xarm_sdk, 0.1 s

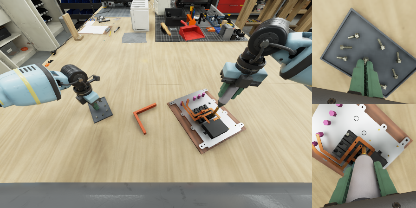R 504 -276 185, 0 0 -100, -22 -98 0, 36. L 565 319 20, 0 0 -100, -58 -82 0, 3. Base. Head 0 52. Camera 198 0 520, 61 0 -79, 0 -100 0
right.set_servo_cartesian([504.0, -276.4, 185.0, 179.9, 0.1, -12.5])
right.set_gripper_position(277)
left.set_servo_cartesian([565.2, 318.9, 19.6, -179.9, 0.1, -35.1])
left.set_gripper_position(21)
base.move(0.0, 0.0, 0.0)
head.move(0.0, 52.1)

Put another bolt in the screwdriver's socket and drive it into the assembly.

right.set_servo_cartesian([503.7, -276.4, 186.4, 180.0, 0.0, -12.5])
right.set_gripper_position(151)
left.set_servo_cartesian([564.9, 318.8, 31.1, -179.9, 0.2, -35.1])
left.set_gripper_position(0)
base.move(0.1, -0.2, 0.0)
